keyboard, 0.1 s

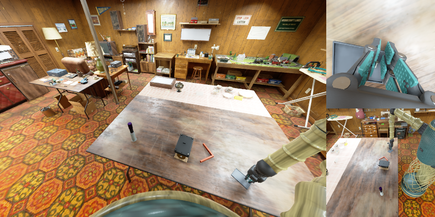R 617 876 283, 14 99 9, 54 0 -84, 12. Camera 1661, 0 63 77, 100 0 0

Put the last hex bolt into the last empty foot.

> x6
